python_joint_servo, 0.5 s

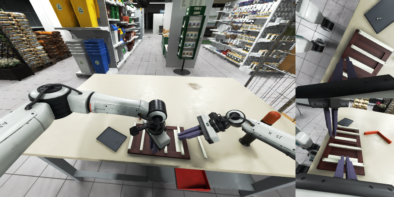R joints 52 56 -68 91 -63 58 -75, 466 -152 38, 2 75 -66, 100 -2 1, 7. L joints 86 12 -99 99 -96 81 -147, 388 -7 42, 0 0 -100, 82 57 0, 13. Torso joints 312. Base. Head 4 38. Camera 155 6 534, 79 6 -61, 7 -100 0
right.servo_j([0.913, 0.983, -1.192, 1.588, -1.100, 1.009, -1.301])
right.gripper.move(0.007)
left.servo_j([1.504, 0.211, -1.735, 1.728, -1.668, 1.407, -2.571])
left.gripper.move(0.013)
torso.move(0.312)
base.move(0.000, 0.000, 0.000)
head.move(0.071, 0.662)

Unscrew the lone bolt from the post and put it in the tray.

right.servo_j([0.912, 0.979, -1.201, 1.584, -1.113, 1.009, -1.295])
right.gripper.move(0.009)
left.servo_j([1.494, 0.209, -1.743, 1.719, -1.676, 1.399, -2.576])
head.move(0.069, 0.662)
